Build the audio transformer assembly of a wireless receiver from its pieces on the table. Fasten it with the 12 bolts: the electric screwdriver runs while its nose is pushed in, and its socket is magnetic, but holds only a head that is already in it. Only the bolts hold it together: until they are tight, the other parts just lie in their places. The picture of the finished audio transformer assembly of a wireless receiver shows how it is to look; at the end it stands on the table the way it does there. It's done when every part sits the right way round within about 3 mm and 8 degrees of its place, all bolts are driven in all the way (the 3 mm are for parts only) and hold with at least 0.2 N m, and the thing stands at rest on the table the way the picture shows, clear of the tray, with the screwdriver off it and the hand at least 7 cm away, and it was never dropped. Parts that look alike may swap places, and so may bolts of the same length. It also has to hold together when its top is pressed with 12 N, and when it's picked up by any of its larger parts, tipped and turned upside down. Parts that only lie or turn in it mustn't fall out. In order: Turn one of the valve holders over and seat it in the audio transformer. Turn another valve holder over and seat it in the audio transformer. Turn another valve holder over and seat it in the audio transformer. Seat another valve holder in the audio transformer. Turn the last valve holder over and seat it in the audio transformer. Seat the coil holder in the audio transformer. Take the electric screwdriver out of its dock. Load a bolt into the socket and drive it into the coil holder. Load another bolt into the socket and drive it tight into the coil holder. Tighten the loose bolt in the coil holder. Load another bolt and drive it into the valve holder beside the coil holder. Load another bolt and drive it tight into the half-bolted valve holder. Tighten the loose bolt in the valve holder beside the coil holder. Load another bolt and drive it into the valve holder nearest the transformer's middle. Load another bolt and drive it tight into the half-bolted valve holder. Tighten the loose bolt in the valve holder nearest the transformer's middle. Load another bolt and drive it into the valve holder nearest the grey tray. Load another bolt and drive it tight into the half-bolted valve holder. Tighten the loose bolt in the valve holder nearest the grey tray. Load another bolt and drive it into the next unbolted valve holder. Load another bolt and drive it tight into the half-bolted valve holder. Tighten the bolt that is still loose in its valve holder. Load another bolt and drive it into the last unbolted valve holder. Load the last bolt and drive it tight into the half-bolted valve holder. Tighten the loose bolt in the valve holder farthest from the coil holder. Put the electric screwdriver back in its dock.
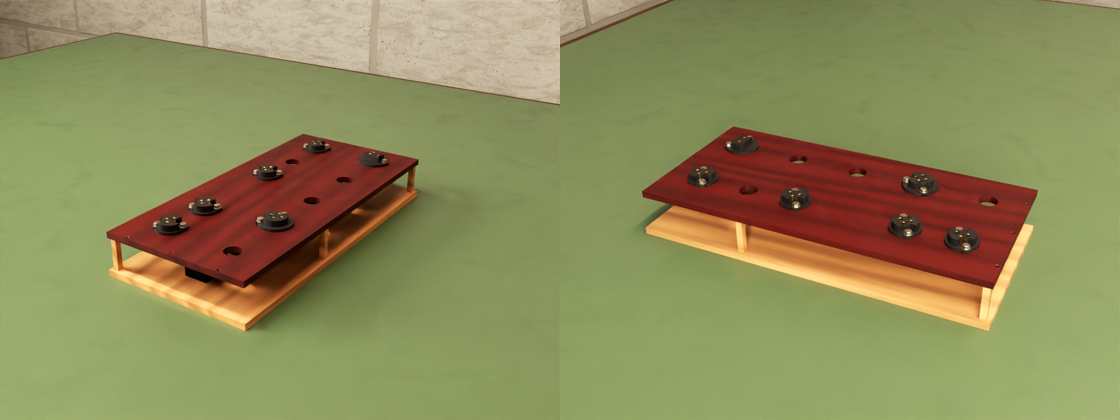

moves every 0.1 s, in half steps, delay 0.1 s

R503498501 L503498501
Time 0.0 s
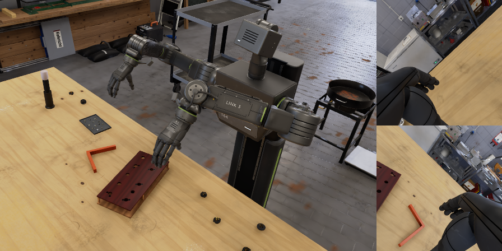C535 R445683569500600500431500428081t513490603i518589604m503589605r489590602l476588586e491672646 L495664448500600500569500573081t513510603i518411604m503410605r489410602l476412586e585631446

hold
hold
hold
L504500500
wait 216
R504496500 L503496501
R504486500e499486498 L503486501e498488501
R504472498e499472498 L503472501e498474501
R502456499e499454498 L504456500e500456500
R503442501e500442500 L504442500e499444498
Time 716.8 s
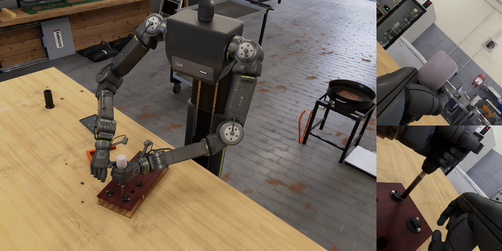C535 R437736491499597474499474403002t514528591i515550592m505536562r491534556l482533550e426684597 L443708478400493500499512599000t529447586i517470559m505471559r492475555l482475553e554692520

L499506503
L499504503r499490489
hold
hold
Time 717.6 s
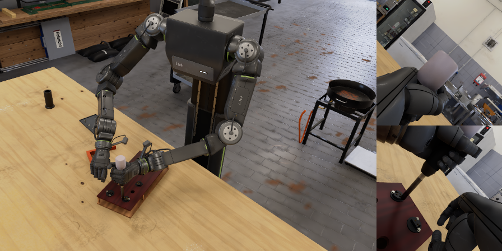C535 R437736491499597474499474403002t514528591i515550592m505536562r491534556l482533550e426684597 L443709478400494500499513599000t529447586i517470559m505471559r493475555l482476553e553692520

hold
L501502502i501491488l500491485
hold
hold
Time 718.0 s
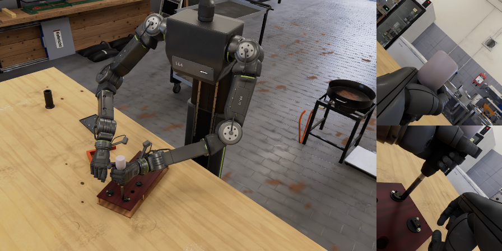C535 R437736491499597474499474403002t514528591i515550592m505536562r491534556l482533550e426684597 L443709478400494500499513599000t529447586i517470559m505471559r493475555l482475553e552692520

L502502504
hold
hold
L504502503
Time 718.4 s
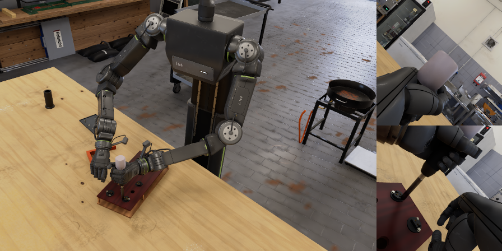C535 R437736491499597474499474403002t514528591i515550592m505536562r491534556l482533550e426684597 L443710478400494500499513599000t529447586i517470559m505471559r493475555l482475553e552692520

hold
hold
Li501491488
hold
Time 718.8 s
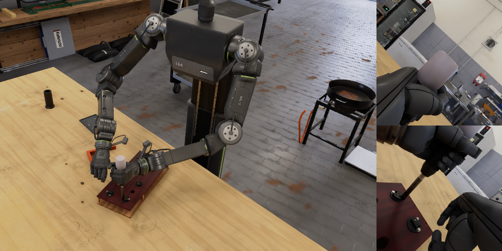C535 R437736491499597474499474403002t514528591i515550592m505536562r491534556l482533550e426684597 L443710478400494500499513599000t529447586i517470559m505471559r493475555l482475553e552692520

hold
hold
Lm500491490
hold
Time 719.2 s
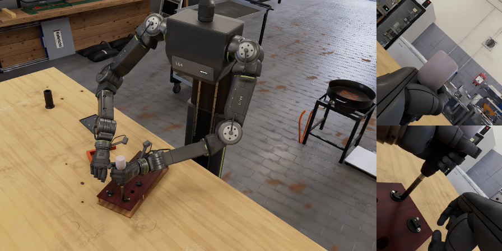C535 R437736491499597474499474403002t514528591i515550592m505536562r491534556l482533550e426684597 L443710478400494500499513599000t529447586i517470559m505471559r493475555l482475553e552692520

hold
hold
Ll499492485
Li500491488
